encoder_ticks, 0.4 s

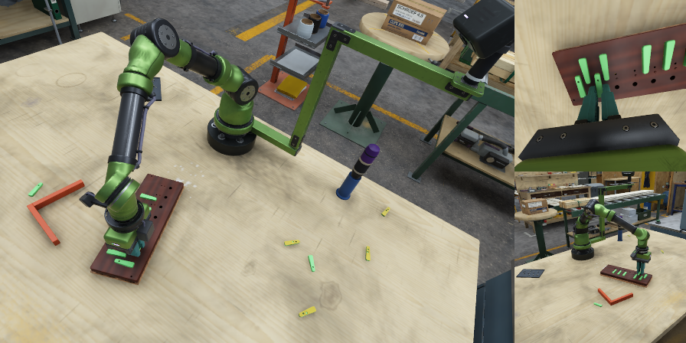R joints 20 51 45 84 -59 72 -97, 488 75 806, 0 0 -100, -93 -36 0, 12. Camera 654 378 1460, -62 -24 -74, -53 83 18
2274,2629,2560,3008,1380,2865,942,12

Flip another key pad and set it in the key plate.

2271,2633,2559,3005,1378,2864,938,9
